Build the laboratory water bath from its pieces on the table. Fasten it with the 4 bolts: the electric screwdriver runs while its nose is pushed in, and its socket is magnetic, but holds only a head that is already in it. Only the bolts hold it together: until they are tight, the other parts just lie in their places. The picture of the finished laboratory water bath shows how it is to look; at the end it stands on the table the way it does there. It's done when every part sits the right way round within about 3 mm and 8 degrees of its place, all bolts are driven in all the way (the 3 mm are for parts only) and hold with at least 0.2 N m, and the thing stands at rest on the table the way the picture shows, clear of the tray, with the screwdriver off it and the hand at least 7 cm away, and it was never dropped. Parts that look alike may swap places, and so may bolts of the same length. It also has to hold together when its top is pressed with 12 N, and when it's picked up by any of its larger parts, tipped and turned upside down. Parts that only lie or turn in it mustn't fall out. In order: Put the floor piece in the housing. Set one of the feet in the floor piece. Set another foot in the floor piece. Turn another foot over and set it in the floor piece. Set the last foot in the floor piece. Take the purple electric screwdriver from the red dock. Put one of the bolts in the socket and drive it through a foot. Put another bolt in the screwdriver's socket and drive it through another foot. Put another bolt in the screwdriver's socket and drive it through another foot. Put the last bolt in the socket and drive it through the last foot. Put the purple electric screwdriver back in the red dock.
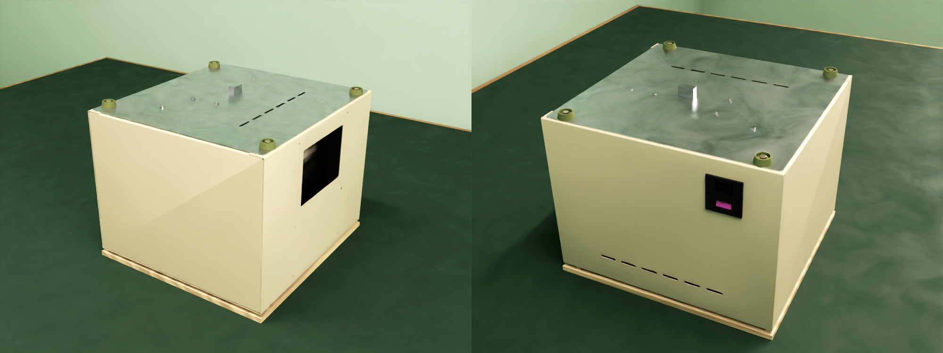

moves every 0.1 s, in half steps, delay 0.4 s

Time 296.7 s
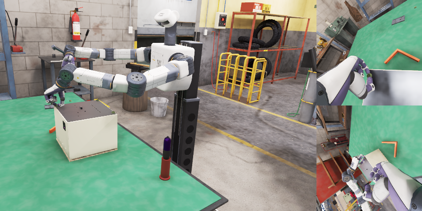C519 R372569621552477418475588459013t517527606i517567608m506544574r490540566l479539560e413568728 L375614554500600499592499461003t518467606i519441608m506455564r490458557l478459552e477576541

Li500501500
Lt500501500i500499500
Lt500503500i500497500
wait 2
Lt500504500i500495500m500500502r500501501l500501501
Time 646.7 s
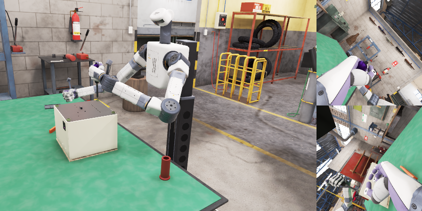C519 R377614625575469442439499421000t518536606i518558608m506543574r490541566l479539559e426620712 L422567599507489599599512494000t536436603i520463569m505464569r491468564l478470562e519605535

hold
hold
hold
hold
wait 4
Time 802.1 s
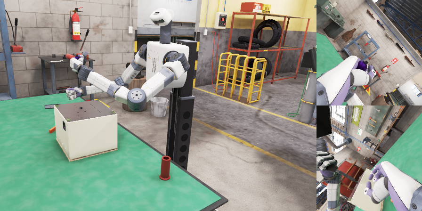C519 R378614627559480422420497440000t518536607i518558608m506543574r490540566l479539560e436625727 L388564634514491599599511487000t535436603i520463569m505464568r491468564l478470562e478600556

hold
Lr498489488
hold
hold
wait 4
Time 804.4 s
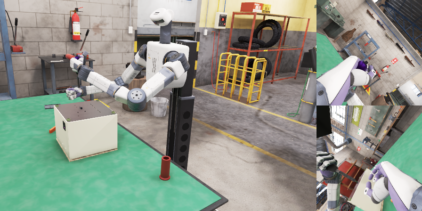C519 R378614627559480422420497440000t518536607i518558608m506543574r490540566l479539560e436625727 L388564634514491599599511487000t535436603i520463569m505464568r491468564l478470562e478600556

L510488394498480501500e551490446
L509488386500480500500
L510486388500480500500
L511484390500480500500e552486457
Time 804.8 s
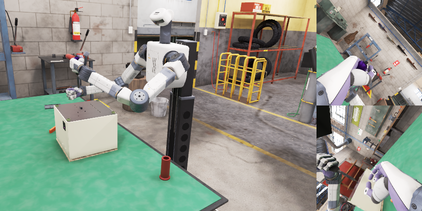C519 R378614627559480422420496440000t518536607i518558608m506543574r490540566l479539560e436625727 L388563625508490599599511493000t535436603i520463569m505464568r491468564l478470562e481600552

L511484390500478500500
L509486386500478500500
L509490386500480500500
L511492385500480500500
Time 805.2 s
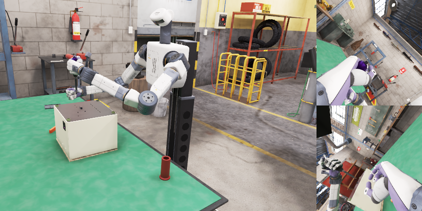C519 R378614627559480422420497440000t518536607i518558608m506543574r490540566l479539560e436625727 L390561603493490599599511508000t535436603i520463569m505464568r491468564l479470562e491599543

L512494387500478500500e544488475
L514492388498478501500
L514490388498480501500
L512492389500480500500l499490485
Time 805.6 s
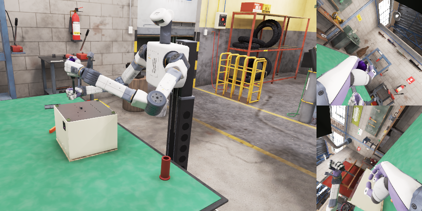C519 R378614627559480422420497440000t518536607i518558608m506543574r490540566l479539560e436625727 L391558577477490597597511524000t535436603i520463569m505464568r491468564l479470562e503596535

L508492388500478500500e524486486
L506492389500478500500
L507492391500478500500
L507494396500478500500
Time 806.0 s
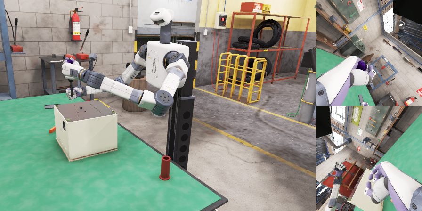C519 R378614627559480422420497440000t518536607i518558608m506543574r490540566l479539560e436625727 L394557555463489592592511538000t535436603i520463569m505464568r491468564l479470562e510594531

L506510411500480500500e512494493
L507534434500482500500
L507550460500486500500
L506548482500490500500
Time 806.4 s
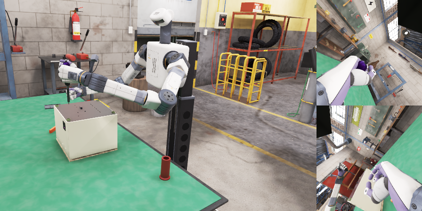C519 R378614627559480422420497440000t518536607i518558608m506543574r490540566l479539560e436625727 L394556535451489587586511550000t535436603i520463569m505464568r491468564l478470562e512592530

L503532497
L501516502
hold
hold
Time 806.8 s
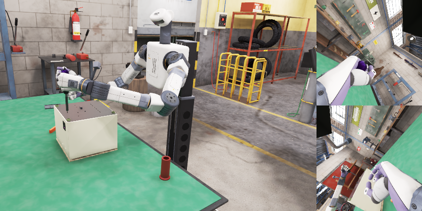C519 R378614627559480422420497440000t518536607i518558608m506543574r490540566l479539560e435625728 L395563522442488580580511560000t535436603i520463569m505464568r491468564l478470562e515595530

Lr499489489
L501498502499498498500i502492490
hold
hold
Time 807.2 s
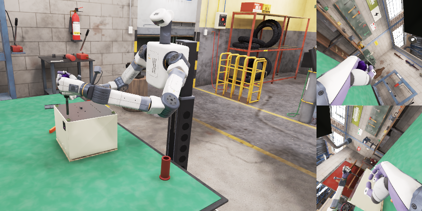C519 R378614627559480422420497440000t518536607i518558608m506543574r490540566l479539560e435625728 L395566522441488580579511560000t535436603i520463569m505464568r491468564l478470562e515597531

Ll500489485
hold
hold
Lm500490490
hold
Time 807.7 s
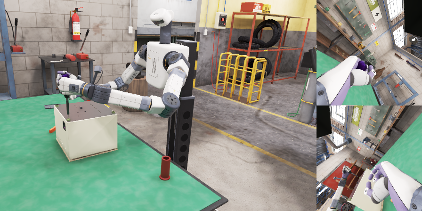C519 R378614627559480422420497440000t518536607i518558608m506543574r490540566l479539560e435625728 L395566523440488579579511561000t535436603i520463569m505464568r491468564l479470562e516596530

hold
Li501492490l499490485
hold
Lr499489488
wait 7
Li501492490
Lm500490489r498489488
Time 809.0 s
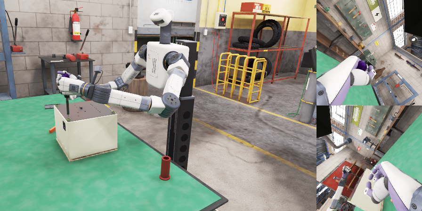C519 R378614627559480422420497440000t518536607i518558608m506543574r490540566l479539560e435625728 L395566523440488579579511561000t535436603i520463569m506464569r491468564l478470562e516596530

hold
hold
hold
hold
Lr499489488
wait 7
Lm500491489
hold
hold
hold
hold
hold
Li500493489
hold
hold
hold
Li501492490
hold
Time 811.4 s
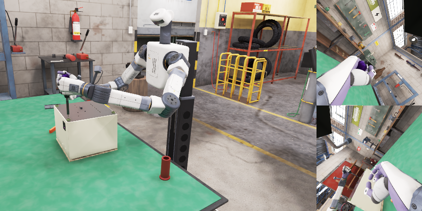C519 R378614627559480422420497440000t518536607i518558608m506543574r490540566l479539560e435625728 L395566523440488579579511561000t535436603i519463569m506464568r491468564l478470562e516596530

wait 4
Lr499489488
Lm499490489
hold
Li502492490
hold
Ll500489484
Lm500490489
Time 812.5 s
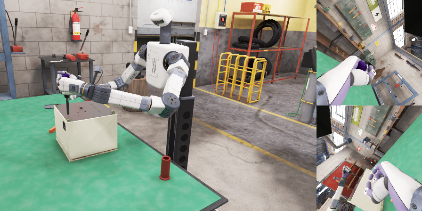C519 R378614627559480422420497440000t518536607i518558608m506543574r490540566l479539560e435625728 L395566523440488579579511561000t535436603i520463569m505464568r491468564l478470562e516596530

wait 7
Li501492490
Ll499490485
hold
hold
hold
hold
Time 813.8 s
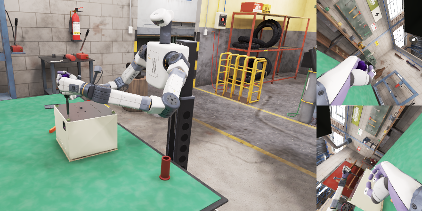C519 R378614627559480422420497440000t518536607i518558608m506543574r490540566l479539560e435625728 L395566523440488579579511561000t535436603i520463569m505464568r491468564l478470562e516596530

hold
hold
Lm500490490
hold
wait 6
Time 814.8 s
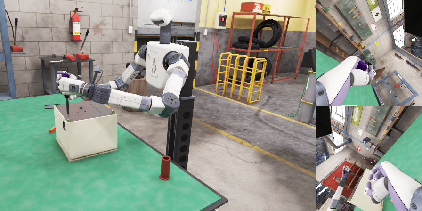C519 R378614627559480422420497440000t518536607i518558608m506543574r490540566l479539560e435625728 L395566523440488579579511561000t535436603i520463569m505464569r491468564l478470562e516596530

hold
hold
Lm500490489
hold
Ll500489485
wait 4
Li500492490
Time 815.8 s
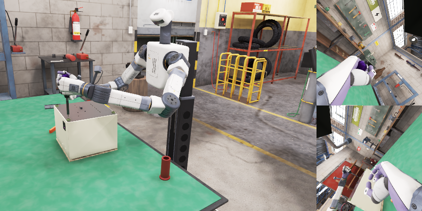C519 R378614627559480422420497440000t518536607i518558608m506543574r490540566l479539560e435625728 L395566523440488579579511561000t535436603i520463569m506464568r491468564l478470562e516596530

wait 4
Li501493490l499490485
hold
hold
Lr499489487
hold
Li502493490
hold
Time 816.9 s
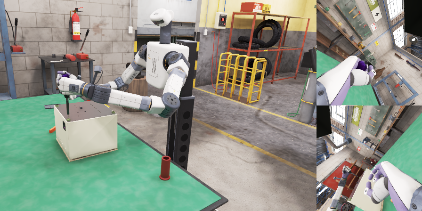C519 R378614627559480422420497440000t518536607i518558608m506543574r490540566l479539560e435625728 L395566523440488579579511561000t535436603i520463569m506464568r491468564l478470562e516596530

hold
hold
hold
Lr499489488
hold
hold
Li501492490
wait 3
Lr498489488
Lm500491489
hold
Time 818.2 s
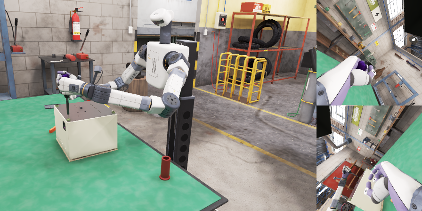C519 R378614627559480422420497440000t518536607i518558608m506543574r490540566l479539560e435625728 L395566523440488579579511561000t535436603i520463569m506464568r491468564l478470562e516596530

hold
hold
Li501492490
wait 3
Lr499489489
hold
Ll500489485
hold
L500500500
L499504503497500499500
L498510505495500498500m500490489
L498512505
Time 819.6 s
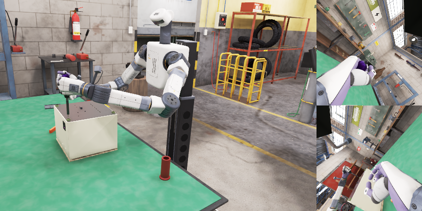C519 R378614627559480422420497440000t518536607i518558608m506543574r490540566l479539560e435625728 L395566523440488579579511561000t535436603i520463569m506464568r491468564l479470562e516596530

L499512503495500498500
L498512501
L498510501r499489488
hold
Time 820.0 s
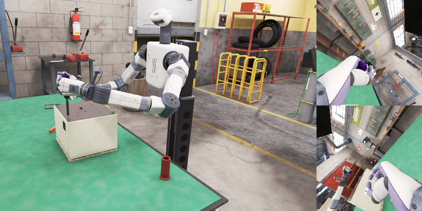C519 R378614627559480422420497440000t518536607i518558608m506543574r490540566l479539560e435625728 L395567523440490580579511560000t535436603i520463569m506464568r491468564l479470562e516597531

hold
Ll499490485
hold
hold
